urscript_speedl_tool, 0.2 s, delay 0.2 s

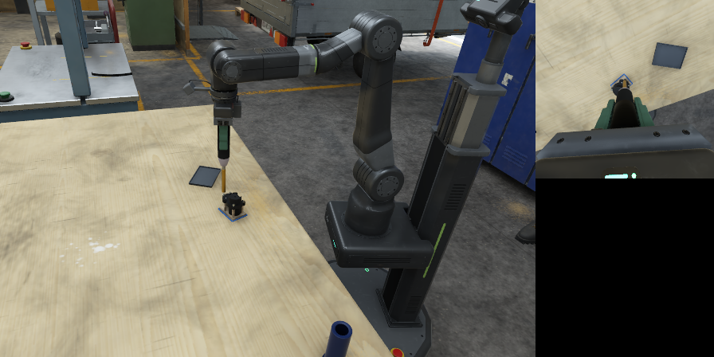R -87 501 952, 0 100 0, -6 0 100, 33. Base. Camera 1488, 3 54 84, 100 -6 0

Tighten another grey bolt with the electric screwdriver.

speedl(in_tool([0.000, 0.001, 0.018, 0.00, 0.00, 0.00]), a=5)
rq_move(255)
set_base([0.000, 0.000, 0.00])
